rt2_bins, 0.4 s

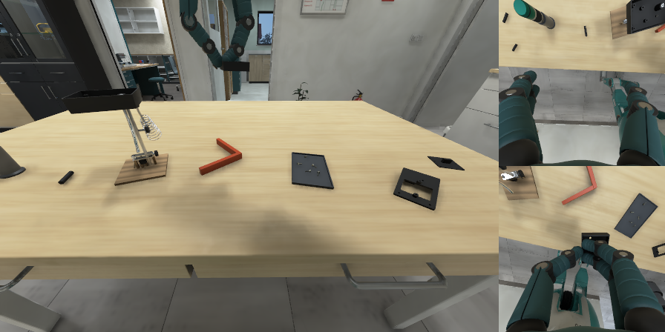R 497 42 262, -2 -1 -100, 32 -95 0, 0, tips 0 -7 146, 12 8 146, -12 6 146. L 424 475 371, 0 0 -100, 0 -100 0, 126, tips 0 75 145, 12 -74 147, -12 -74 147. Base. Head 0 35. Camera 195 -1 270, 82 0 -57, 0 -100 0

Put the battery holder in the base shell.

0 128 128 128 128 128 128 255 128 128 128 128 128 128 128 128 128 128 128 128 128 128 128 0 128 128 128 128 128 128 128 128 128 134 164 128 128 128
